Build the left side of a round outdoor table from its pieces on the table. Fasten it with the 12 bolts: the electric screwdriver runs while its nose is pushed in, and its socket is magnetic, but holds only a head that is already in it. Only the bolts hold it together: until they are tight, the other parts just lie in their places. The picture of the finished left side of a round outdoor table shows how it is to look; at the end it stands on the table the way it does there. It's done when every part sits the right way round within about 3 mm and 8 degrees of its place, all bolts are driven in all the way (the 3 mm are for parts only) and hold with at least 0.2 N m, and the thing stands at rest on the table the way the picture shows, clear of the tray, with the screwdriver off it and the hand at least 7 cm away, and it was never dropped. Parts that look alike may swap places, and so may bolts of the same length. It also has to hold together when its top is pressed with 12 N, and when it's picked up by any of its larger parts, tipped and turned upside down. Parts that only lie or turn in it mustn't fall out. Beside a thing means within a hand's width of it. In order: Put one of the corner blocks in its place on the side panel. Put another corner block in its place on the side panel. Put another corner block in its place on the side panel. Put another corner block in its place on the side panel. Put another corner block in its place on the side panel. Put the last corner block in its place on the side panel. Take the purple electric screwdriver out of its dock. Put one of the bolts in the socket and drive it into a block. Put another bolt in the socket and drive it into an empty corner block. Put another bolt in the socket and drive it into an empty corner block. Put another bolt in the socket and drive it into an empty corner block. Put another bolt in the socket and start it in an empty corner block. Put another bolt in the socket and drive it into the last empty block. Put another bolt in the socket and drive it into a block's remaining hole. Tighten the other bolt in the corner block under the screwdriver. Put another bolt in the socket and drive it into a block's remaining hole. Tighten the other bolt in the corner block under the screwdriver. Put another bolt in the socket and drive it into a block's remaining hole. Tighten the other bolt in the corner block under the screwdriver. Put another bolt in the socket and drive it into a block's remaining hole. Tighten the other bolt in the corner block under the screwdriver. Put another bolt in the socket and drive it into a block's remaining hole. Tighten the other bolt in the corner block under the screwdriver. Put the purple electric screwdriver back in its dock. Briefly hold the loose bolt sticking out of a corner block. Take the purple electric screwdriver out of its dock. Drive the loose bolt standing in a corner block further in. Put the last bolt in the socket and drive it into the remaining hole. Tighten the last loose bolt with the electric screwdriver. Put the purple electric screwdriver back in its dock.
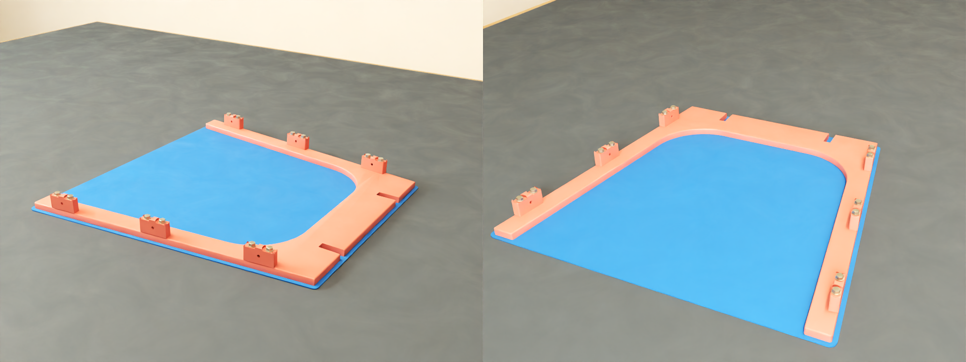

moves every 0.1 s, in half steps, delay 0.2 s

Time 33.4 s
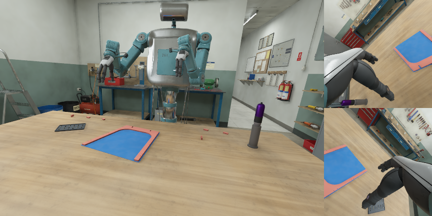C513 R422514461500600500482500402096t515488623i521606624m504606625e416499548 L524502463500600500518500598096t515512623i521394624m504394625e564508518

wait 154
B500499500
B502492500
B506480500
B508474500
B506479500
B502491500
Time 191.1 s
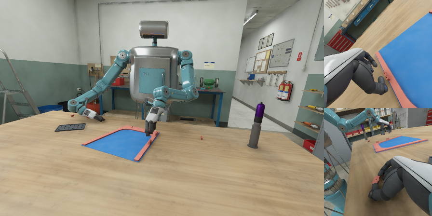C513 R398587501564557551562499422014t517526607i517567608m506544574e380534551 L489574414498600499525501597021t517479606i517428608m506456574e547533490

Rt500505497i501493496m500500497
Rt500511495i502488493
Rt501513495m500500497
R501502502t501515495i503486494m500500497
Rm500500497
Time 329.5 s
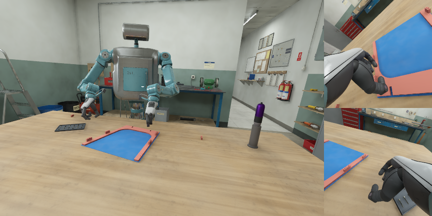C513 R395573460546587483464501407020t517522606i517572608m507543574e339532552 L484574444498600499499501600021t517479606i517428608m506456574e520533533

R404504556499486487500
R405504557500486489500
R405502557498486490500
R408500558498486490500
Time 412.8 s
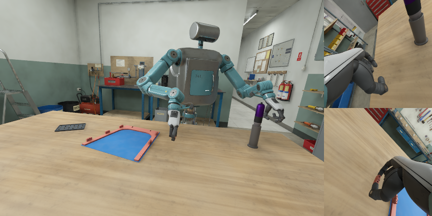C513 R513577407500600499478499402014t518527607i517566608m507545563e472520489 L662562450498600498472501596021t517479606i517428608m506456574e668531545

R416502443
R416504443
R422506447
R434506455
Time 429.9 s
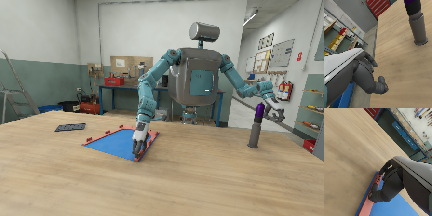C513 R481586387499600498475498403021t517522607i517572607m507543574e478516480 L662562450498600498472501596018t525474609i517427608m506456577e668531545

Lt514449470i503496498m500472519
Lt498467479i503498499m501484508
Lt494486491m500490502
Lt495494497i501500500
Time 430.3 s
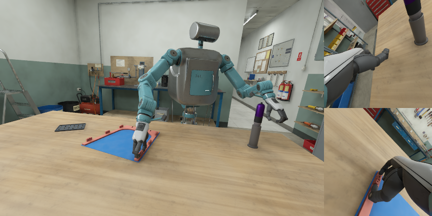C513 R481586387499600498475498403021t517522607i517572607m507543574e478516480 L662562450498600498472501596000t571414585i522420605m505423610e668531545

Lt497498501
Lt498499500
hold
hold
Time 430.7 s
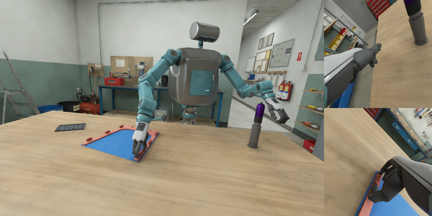C513 R481586387499600498475498403021t517522607i517572607m507543574e478516480 L662562450498600498472501596000t565405580i523420605m504416611e668531545

hold
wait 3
R500496500 L497496499499502498500
R500490500 L492490497498504495500
R500476500 L484480494495508489500
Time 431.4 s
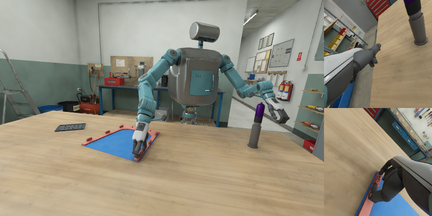C513 R481586387499600498475498403021t517522607i517572607m507543574e477516480 L662562450499600498472502596000t564405580i523420605m504416611e668531545

R500460500 L474468492495512485500
R498454501 L469460490493516479500
R498458501 L464454488491520475500
R498472501 L461454487490522472500
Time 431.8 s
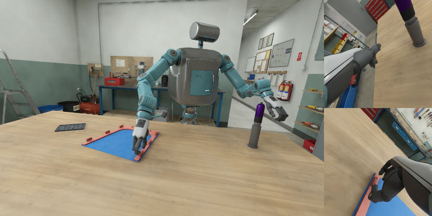C513 R481579387499600497475497403021t517522607i517572607m507543574e474513481 L658557449508600494479507598000t564405580i523420605m504416611e667530543

L462456484490524472500
L460460485492524471500
L461462487492522471500
L462466488490522472500
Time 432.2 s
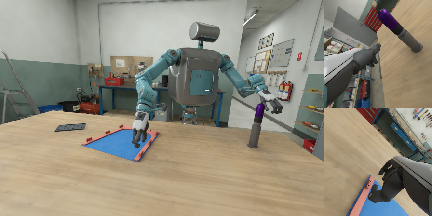C513 R481575387499600498475498403021t517522607i517572607m507543574e472512482 L651547445526595484498517599000t564405580i523420605m504416611e667528539

L462472488490522474500
L462478488490522474500
L462484488490524472500
L462488488490524472500
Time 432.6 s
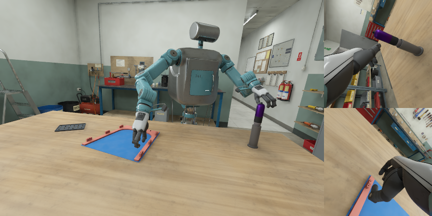C513 R481575387499600498475498403021t517522607i517572607m507543574e472512481 L643540442542586472518522596000t564405580i523420605m504416611e666527535

L462492488490522472500
L464498488490522472500
L466506487490522472500
L464510488490522474500
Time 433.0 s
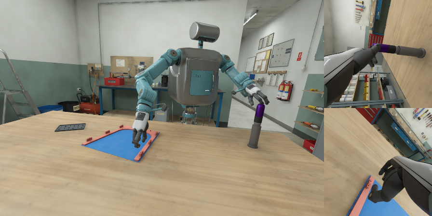C513 R481575387499600498475498403021t517522607i517572607m507543574e472512481 L635537439553573458539523589000t564405580i523420605m504416611e665526534

L462514488490524474500
L464520488490524472500
L466524487490522472500
L466528487490522472500e496498495
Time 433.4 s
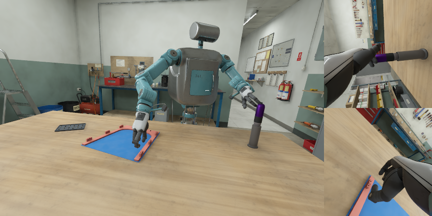C513 R481575387499600498475498403021t517522607i517572607m507543574e472512481 L628539436558558443558519579000t564405580i523420605m504416611e663527533

L464528488490524472500
L469528490491522475500
L472526491493518479500
L477520493495514483500
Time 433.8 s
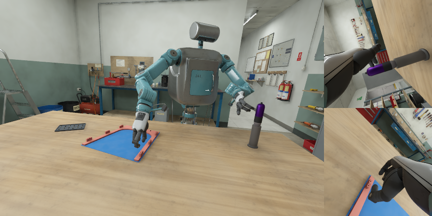C513 R481575387499600498475498403021t517522607i517572607m507543574e472512481 L620544432558540430574511567000t564405580i523420605m504416611e662527532

L485514496497510488500
L493506499498506495500
L497502499
hold
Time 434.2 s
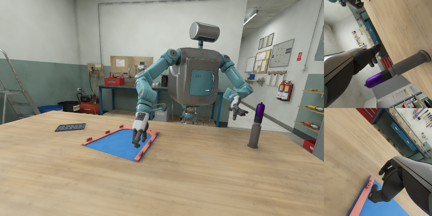C513 R481575387499600498475498403021t517522607i517572607m507543574e472512481 L616548431556531423580504560000t564405580i523420605m504416611e661527532

hold
L500500500
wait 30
L504500494
L508500488
L512500477502500499500
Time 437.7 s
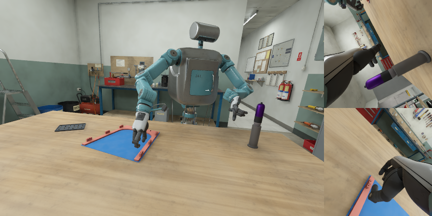C513 R481575387499600498475498403021t517522607i517572607m507543574e472512481 L616548431555531423581504559000t564405580i523420605m504416611e661527532

L516500471
L519500468
L520500467
L523500468
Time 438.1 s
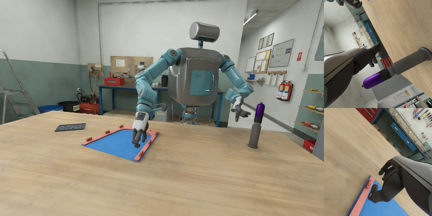C513 R481575387499600498475498403021t517522607i517572607m507543574e472512481 L618548426555531423581503559000t564405580i523420605m504416611e660525529

L524502470
L524504474502500499500
L523506479
L521508484501502497500
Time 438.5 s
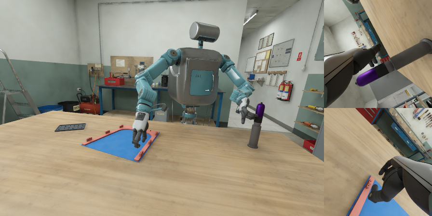C513 R481575387499600498475498403021t517522607i517572607m507543574e472512481 L623548419555532423580503559000t564405580i523420605m504416611e660523526

L519506489
L516504493500500496500
L515504495500500496500
L510502498
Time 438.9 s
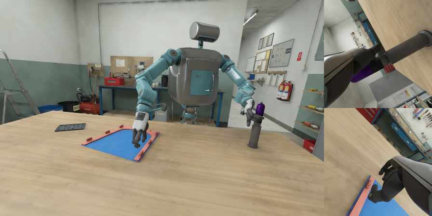C513 R481575387499600498475498403021t517522607i517572607m507543574e472512481 L628550416556531423581502559000t564405580i523420605m504416611e661522525

L506500499501502497500
hold
L500500500500500500500
hold
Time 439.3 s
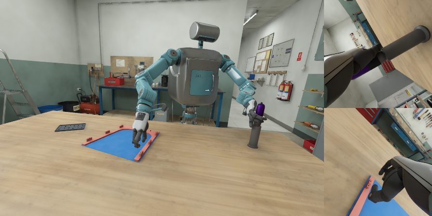C513 R481575387499600498475498403021t517522607i517572607m507543574e472512481 L630550415556530423581499558000t564405580i523420605m504416611e662521525

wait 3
L503500503
L508498503501500497500
L511498504
L509498505501502497500
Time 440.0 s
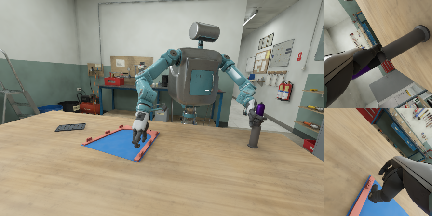C513 R481575387499600498475498403021t517522607i517572607m507543574e472512481 L630550415556530423581499558000t564405580i523420605m504416611e662521526

L500500500500500500500t501500500
hold
hold
Lt500500501
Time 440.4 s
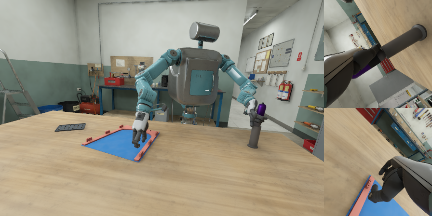C513 R481575387499600498475498403021t517522607i517572607m507543574e472512481 L631549416556530423581498558000t564404579i523420605m504416611e663521526

hold
hold
Lt501501501
Lt500501500
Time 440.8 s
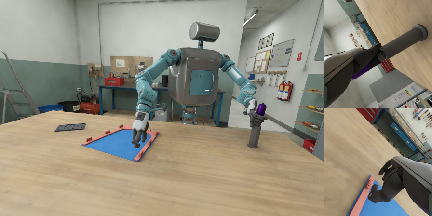C513 R481575387499600498475498403021t517522607i517572607m507543574e472512481 L631550416556530423581498558000t565404580i523420605m504416611e663521526

Lt499500500i499513493m501515493
hold
Li500509495m500514492
Li500495503m500511490
L501502502m500510490
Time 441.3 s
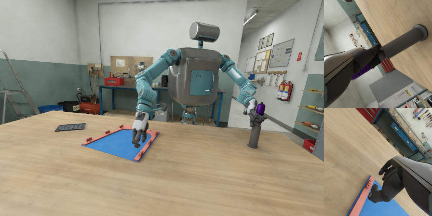C513 R481575387499600498475498403021t517522607i517572607m507543574e472512481 L631549415556530423581499558000t565404580i522429600m505429605e662521526

Li500495503m500509489
Li500503498m500504496
Li500505497
Li500506497m500502497
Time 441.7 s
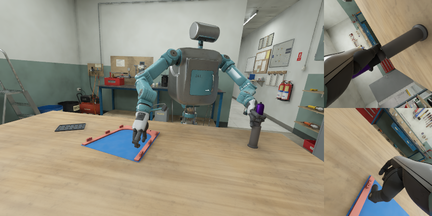C513 R481575387499600498475498403021t517522607i517572607m507543574e472512481 L631550415556530423581499558000t564404580i523424603m505440593e662521526

Li500506496m500503496
Li500507495m500504495
Li500507495m500504494
Li500507495
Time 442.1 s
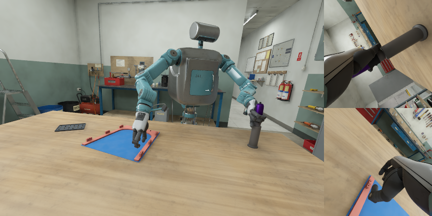C513 R481575387499600498475498403021t517522607i517572607m507543574e472512481 L631550415556530423581498558000t564404580i523431599m505442592e662521525

L500500500504502498500m500503495
L498498496505504498500i500505496m500503495
L499498494505504496500i500505496m500503495
L500498496505504498500m500503495
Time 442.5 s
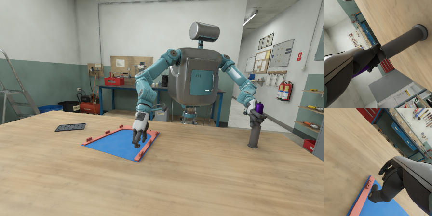C513 R481575387499600498475498403021t517522607i517572607m507543574e472512481 L631550415556531423581497558000t564404579i523436597m505446588e663519524

L500498496505502498500i500505496m500503495
L501498493505502498500m500502495
L501498493507502497500i499504496m500502495
L502498495505502498500i499504496m500502495
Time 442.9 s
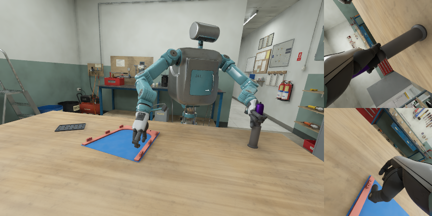C513 R481575387499600498475498403021t517522607i517572607m507543574e472512481 L630550414555533423582493556000t565404579i523440595m505449586e663517522

Li500504496m500502495
Li500504496m500502495
Li500504496m500502494
Li500504495
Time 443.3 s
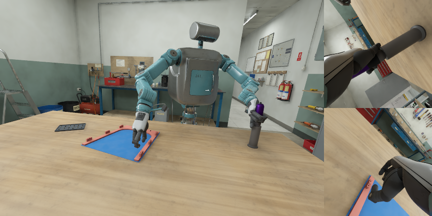C513 R481575387499600498475498403021t517522607i517572607m507543574e472512481 L630550413555535424583491555000t564404579i522442594m505452584e663515521

Li500504495m500502494
Li500504495
Li500504495m500502494
L504498498i501504495
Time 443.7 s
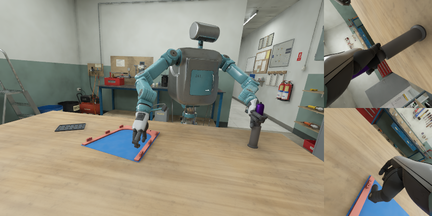C513 R481575387499600498475498403021t517522607i517572607m507543574e472512481 L630550413555535424583491555000t564403579i521445593m505454583e663516521

L503504497m500501494
L503510497503500501500i500504495m500501494
L505514496m500501493
L505516496i500504495
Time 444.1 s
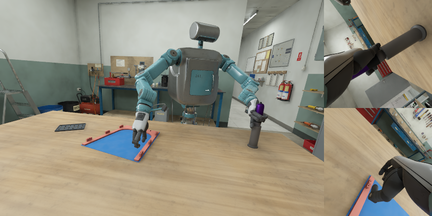C513 R481575387499600498475498403021t517522607i517572607m507543574e472512481 L630551413555535424583491555000t564403579i521448592m505457581e662516521

L505518498501500502500m500501493
L505518498i500504495
L504516498502498499500m500501493
L504516498i500503495
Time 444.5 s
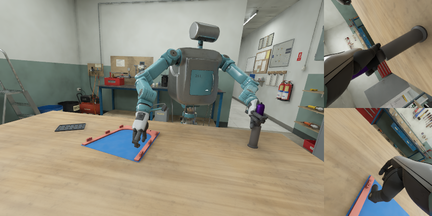C513 R481575387499600498475498403021t517522607i517572607m507543574e472512481 L629551412553537424583493555000t564404579i522451591m505459580e662515520

L504516498i500503495
L504516498502500499500i500503495m500500493
L504516498i500503495
L504516498499498498500i500503495m500500493
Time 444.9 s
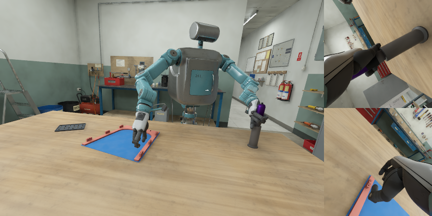C513 R481575387499600498475498403021t517522607i517572607m507543574e472512481 L629552411553539425583493555000t564404579i522453590m505460579e661515520

L504516498i500503495m500500493
L504516498501498497500i500503495
L503518497i500503495m500500493
L503516497501496497500i500503494m500500493
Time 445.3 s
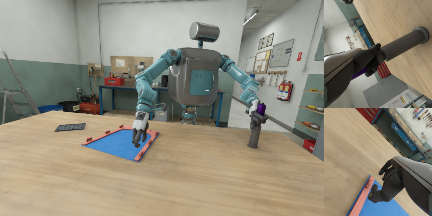C513 R481574387499600498475497403021t517522607i517572607m507543574e472512481 L629552411552540425583494555000t564404579i521454589m505461577e661515519

Lm500500493
Li500503494
L504516498501498497500m500500492
hold
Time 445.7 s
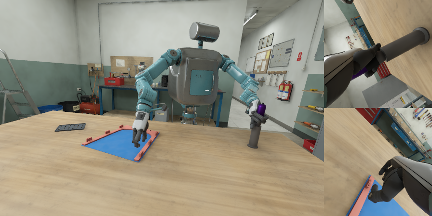C513 R481574387499600498475497403021t517522607i517572607m507543574e472512481 L629552411552540425583494555000t564404580i521456588m505462577e661515519

Li500503494
hold
Le469544518
hold
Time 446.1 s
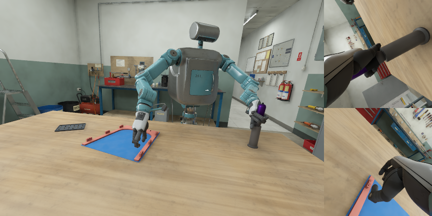C513 R481574387499600498475497403021t517522607i517572607m507543574e472512481 L629552411551540424584495554000t564404580i521456587m505463576e661515519

L504514498i500503494m500499492
L504510498
L504502498
L504492500i500503494m500499492
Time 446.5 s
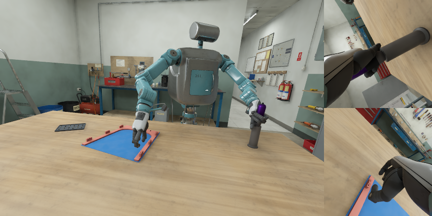C513 R481574387499600498475498403021t517522607i517572607m507543574e472512481 L629552411552540425584495554000t564404580i521458587m505464575e658519522

L504476500i500502494m500499492
L502456499i500502493
L500440500i500502493m500499492
L498432501
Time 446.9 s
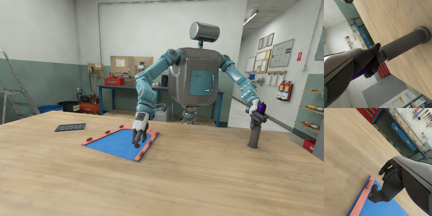C513 R481575387499600498475498403021t517522607i517572607m507543574e472512481 L630549411553540426583494556000t564404579i521459586m505465574e660518521

L500428500i500502493m500498492
L500424500m500498492
L500424500i500502493m500498492
L500430500m500498492
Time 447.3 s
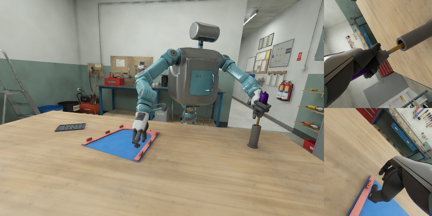C513 R481575387499600498475498403021t517522607i517572607m507543574e472512481 L630535411553539425583493556000t564404579i521461584m505467572e664511519

L500442500i500502493m500498492
L500460500m500498492
L500476500
Li500502493m500498492
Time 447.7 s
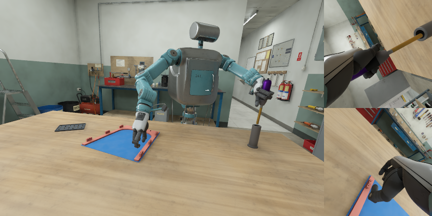C513 R481575387499600498475498403021t517522607i517572607m507543574e472512481 L630521411554540425583493556000t564404579i521462584m506467571e666505517

hold
hold
Li500502493m500498492
hold
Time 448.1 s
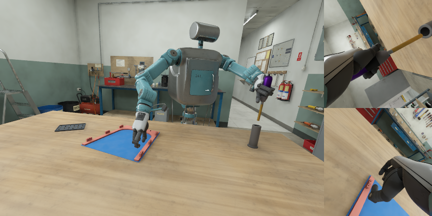C513 R481575387499600498475498403021t517522607i517572607m507543574e472512481 L630519410554540425583493556000t564404579i521463583m506468570e667505516

Li500501492
Li500501492m499497492
hold
Lm499497492
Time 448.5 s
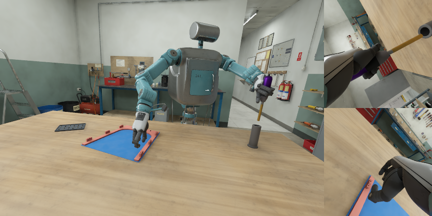C513 R481575387499600498475498403021t517522607i517572607m507543574e472512481 L630519410554540425583493556000t564404579i521464582m505469569e667505516

hold
Li500501492
Lm500497492
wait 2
Lm500497492
hold
